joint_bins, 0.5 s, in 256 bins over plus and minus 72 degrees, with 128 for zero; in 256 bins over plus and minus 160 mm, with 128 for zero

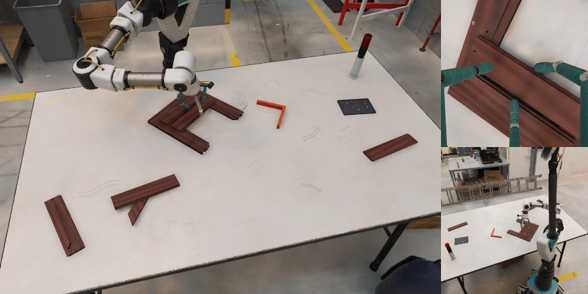R joints 75 68 -63 110 -82 91 -59, 455 -229 797, -12 26 -96, 14 -95 -28, 73, tips 0 -44 199, 36 21 199, -37 21 199. Torso joints 205. Base. Camera 1303 -908 1783, -47 46 -76, 69 73 1

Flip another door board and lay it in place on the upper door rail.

133 124 128 125 127 136 139 115 128 127 128 130 130 128 125 129 128 128 128 128 128
